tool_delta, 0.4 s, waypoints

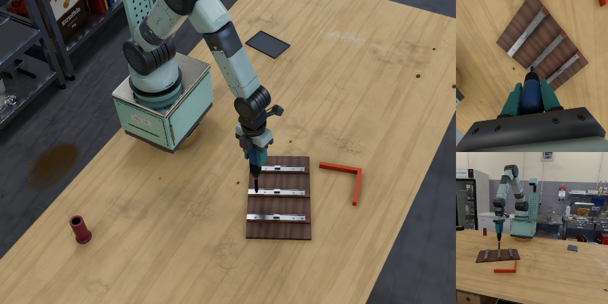R -2 1280 1043, 0 100 -1, 76 -1 -65, 36. Camera 1465, -5 77 64, 100 6 0

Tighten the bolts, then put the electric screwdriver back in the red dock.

R500500505500500500490
